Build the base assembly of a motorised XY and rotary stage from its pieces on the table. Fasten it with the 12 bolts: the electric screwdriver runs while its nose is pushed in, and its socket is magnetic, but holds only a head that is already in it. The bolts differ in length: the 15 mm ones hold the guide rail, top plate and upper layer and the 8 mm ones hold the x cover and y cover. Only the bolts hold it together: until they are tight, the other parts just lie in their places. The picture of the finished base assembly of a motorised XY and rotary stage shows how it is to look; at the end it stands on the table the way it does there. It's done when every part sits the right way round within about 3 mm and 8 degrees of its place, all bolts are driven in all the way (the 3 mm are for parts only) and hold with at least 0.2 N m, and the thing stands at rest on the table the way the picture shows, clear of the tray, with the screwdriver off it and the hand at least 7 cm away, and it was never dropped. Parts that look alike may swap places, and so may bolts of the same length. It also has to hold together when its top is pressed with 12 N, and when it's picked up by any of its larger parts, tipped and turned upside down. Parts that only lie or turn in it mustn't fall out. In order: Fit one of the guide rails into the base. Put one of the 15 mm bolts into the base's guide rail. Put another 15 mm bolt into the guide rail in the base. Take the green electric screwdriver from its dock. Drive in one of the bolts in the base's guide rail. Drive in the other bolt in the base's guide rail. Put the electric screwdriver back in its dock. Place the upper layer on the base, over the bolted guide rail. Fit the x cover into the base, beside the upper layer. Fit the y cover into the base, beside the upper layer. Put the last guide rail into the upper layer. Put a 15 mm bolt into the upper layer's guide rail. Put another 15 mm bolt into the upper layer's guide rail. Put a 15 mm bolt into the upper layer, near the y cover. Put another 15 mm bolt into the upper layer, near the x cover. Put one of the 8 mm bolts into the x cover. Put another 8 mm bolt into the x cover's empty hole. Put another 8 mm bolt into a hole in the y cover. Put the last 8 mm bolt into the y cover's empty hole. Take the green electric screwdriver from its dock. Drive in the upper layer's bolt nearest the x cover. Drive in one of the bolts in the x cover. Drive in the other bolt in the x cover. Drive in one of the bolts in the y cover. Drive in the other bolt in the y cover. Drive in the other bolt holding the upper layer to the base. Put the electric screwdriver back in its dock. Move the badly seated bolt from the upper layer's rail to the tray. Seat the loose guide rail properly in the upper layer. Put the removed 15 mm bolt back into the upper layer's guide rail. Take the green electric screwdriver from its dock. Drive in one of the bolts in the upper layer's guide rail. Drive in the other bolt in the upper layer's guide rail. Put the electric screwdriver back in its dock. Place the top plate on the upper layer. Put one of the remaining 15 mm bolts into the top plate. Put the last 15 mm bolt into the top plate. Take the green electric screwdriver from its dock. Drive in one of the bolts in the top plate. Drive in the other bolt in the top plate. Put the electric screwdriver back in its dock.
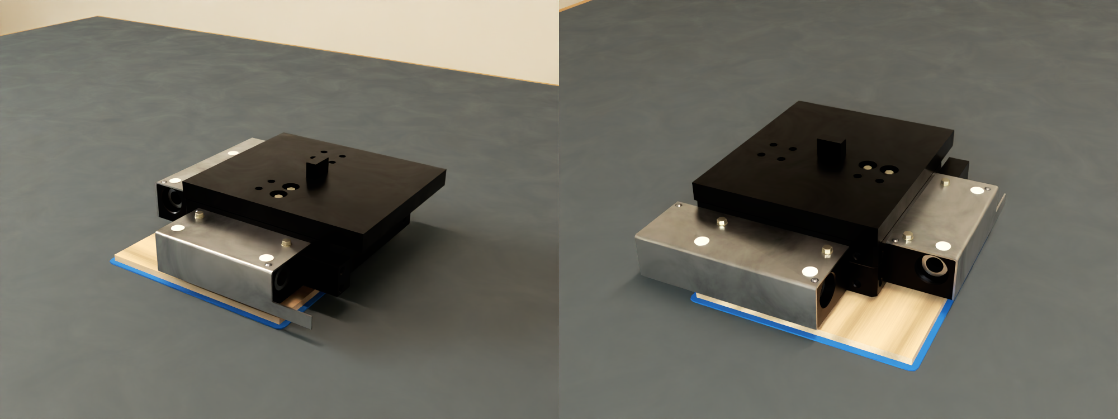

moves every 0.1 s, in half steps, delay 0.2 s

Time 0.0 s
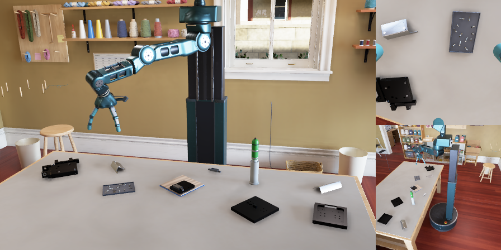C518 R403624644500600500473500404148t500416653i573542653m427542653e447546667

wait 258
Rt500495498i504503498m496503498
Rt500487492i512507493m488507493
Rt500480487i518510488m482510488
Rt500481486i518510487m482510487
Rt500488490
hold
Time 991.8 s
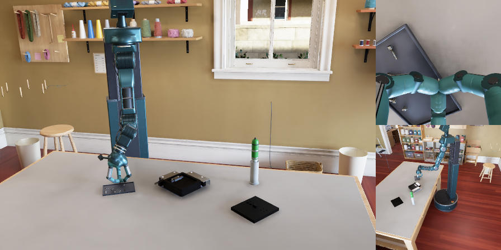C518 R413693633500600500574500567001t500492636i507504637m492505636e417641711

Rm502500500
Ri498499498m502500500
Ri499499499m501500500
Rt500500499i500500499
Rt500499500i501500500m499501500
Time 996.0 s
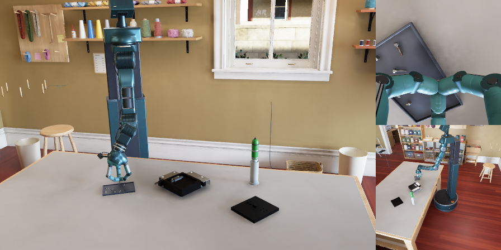C518 R413691632500600500574500567000t500492635i506504635m492505635e417640709

hold
Ri497499499m504497497
Ri496498498
hold
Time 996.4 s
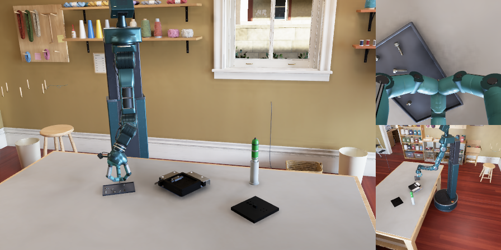C518 R413691632500600500574500567000t500492636i506504636m492505636e417640709

R502492501
R504472499500498500500i497498498m503498498
R519458494500492500500i498499498m502498498
R544460487500478500500t500501499
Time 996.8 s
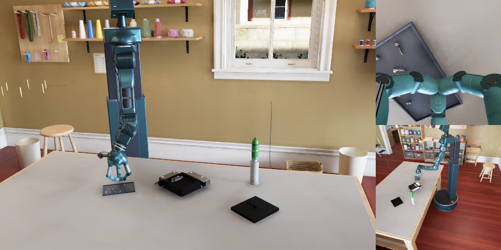C518 R413690632500600500574500567000t500492636i506504636m492505636e417640709

R569472483500468500500i498499499
R580480480499462502500m502499499
R585486479502460501500t500501500m501499499
R585488477500460500500i499499499m501499499
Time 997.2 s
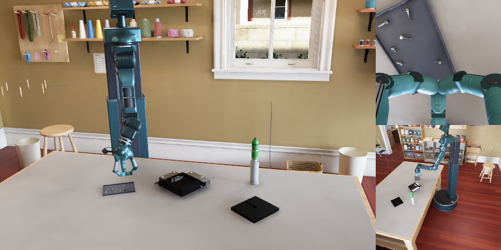C518 R423682630500600499562501578000t500492636i506504636m492505636e420639707

R583488477500460500500m501499499
R585488477500460500500m501499499
R585488479500460500500m501499499
R584488481498460499500m501499499
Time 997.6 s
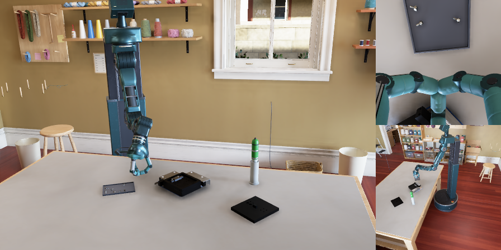C518 R441680625499600500537501593000t500492636i506504636m492505636e426636703

R585488479498460499500m501499499
R585490479500460500500m501499499
R583490479500460500500
R580488480500462500500
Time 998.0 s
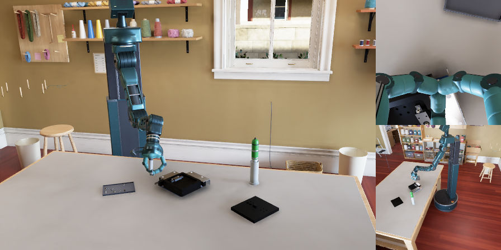C518 R458677621498600499510501600000t500492636i506504636m492505636e432632698

R571494483498466499500
R553510486498474499500
R534528492501482498500
R514538496
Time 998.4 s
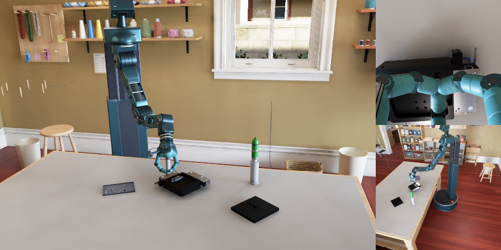C518 R474676617498600499484501599000t500492636i506504636m492505636e439626693

R503534499
R497520501498500499500
Rt500501499
R500500500m501499500
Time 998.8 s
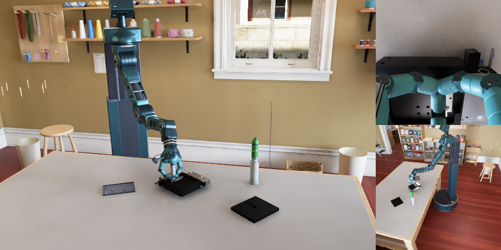C518 R477683616498600499478500598000t500492636i506504636m492505636e441624691

hold
hold
hold
hold
